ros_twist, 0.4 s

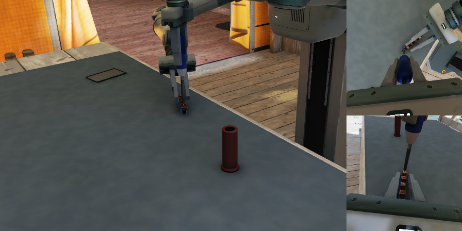R 614 9 47, 36 77 -53, 91 -42 0, 26. L 632 45 187, 0 0 -100, -84 -55 0, 33. Base. Camera 1254 1118 573, -43 -80 -42, -86 50 -6

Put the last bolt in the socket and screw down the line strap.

right_twist: {linear: {x: 0.011, y: 0.025, z: -0.043}, angular: {x: 0.00, y: 0.00, z: 0.00}}
right_gripper: {position: 0.026}
left_twist: {linear: {x: -0.001, y: 0.001, z: -0.008}, angular: {x: 0.00, y: 0.00, z: 0.00}}
left_gripper: {position: 0.023}
cmd_vel: {linear: {x: 0.000, y: 0.000}, angular: {z: 0.000}}
